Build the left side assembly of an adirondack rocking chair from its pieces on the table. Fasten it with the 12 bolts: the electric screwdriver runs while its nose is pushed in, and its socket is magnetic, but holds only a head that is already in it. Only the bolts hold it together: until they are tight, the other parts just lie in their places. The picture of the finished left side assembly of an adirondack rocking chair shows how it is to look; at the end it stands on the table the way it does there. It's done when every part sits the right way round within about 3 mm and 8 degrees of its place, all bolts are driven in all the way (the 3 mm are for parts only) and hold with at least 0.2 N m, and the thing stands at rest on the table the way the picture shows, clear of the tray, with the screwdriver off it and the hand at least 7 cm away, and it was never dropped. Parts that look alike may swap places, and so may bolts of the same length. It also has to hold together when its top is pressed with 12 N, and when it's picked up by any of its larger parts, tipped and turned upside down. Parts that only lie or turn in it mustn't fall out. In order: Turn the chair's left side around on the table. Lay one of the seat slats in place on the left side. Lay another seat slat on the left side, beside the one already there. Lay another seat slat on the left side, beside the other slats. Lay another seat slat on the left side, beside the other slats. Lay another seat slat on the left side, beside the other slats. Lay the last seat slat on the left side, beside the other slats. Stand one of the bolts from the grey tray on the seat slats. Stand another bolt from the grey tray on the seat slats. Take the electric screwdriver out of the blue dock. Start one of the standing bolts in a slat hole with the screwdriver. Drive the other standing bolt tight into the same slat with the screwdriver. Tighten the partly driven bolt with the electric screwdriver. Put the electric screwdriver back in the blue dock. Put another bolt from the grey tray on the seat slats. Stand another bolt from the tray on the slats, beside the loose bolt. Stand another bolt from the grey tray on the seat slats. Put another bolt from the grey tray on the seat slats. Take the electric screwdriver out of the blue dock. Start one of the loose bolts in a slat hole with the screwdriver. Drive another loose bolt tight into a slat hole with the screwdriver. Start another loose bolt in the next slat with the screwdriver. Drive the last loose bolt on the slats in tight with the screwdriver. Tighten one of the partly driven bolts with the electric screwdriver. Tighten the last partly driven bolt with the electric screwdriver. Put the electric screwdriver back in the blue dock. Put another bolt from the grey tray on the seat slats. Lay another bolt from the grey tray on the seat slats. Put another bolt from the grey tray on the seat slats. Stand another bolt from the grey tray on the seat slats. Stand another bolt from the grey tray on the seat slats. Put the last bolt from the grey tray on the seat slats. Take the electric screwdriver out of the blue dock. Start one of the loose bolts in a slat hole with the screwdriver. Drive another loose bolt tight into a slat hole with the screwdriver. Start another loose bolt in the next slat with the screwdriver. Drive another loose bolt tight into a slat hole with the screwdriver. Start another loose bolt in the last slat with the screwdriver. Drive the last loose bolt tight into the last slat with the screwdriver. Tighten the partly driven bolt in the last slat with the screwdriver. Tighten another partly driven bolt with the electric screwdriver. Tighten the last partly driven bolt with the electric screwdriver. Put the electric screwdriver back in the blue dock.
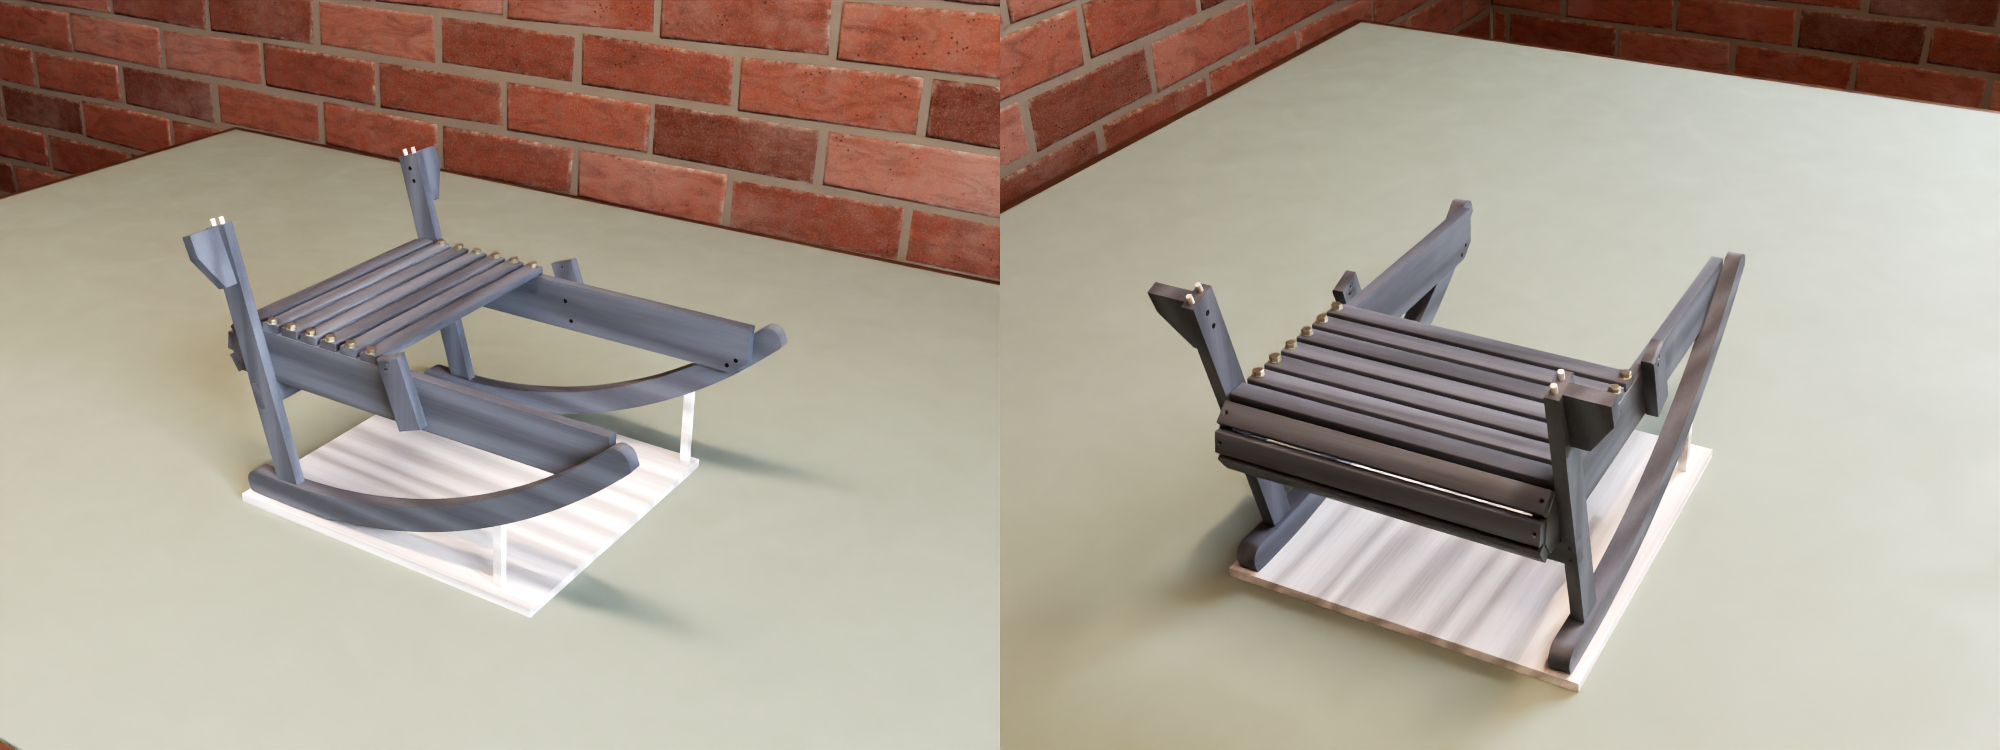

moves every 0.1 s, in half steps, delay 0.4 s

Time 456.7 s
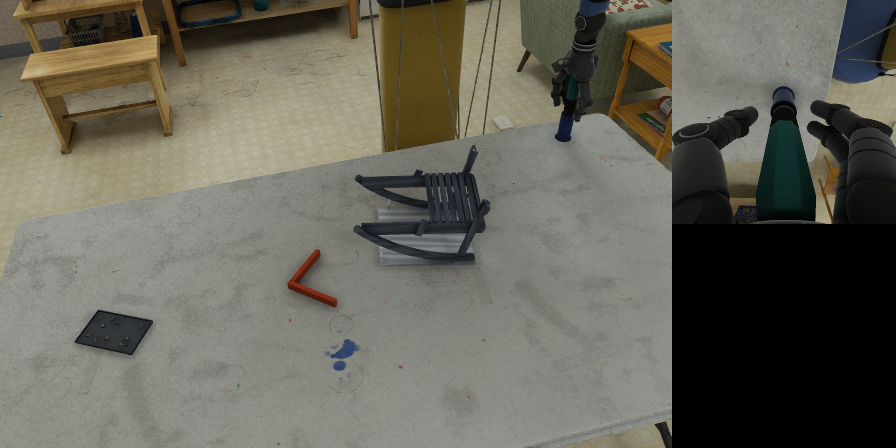C542 R654733630500600500478500598069t500453677i515545678m485545678e573591587

Rt500505500
Rt500505500i500495500m500495500
Rt500505500i500495500m500495500
Rt500505500i500495500m500495500
Rt500505500i500495500m500495500
Rt500505500i500495500m500495500
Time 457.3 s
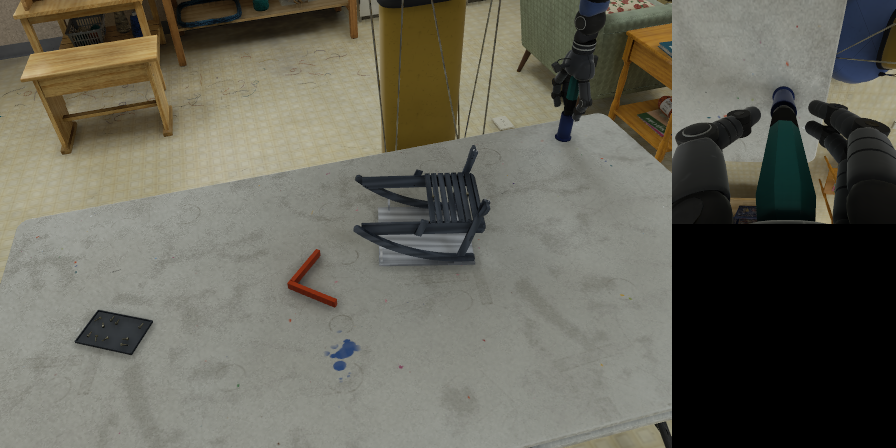C542 R654733630499600500478500598061t500458677i515541678m485541678e573591587

Rt500505500i500495500m500495500
Rt500505500i500495500m500495500
Rt500505500i500495500m500495500
Rt500505500i500495500m500495500
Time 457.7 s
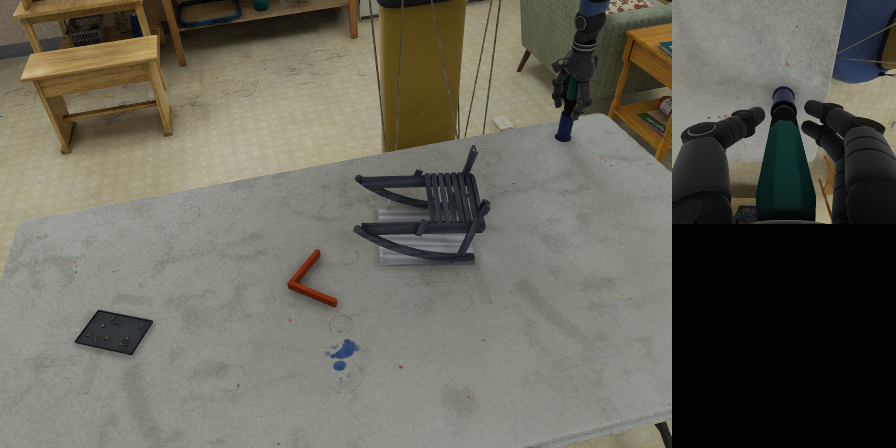C542 R654733630499600500478500598049t500464677i515535678m485535678e573591587

Rt500505500i500495500m500495500
Rt500505500i500495500m500495500
Rt500505500i500495500m500495500
Rt500501500i500495500m500495500
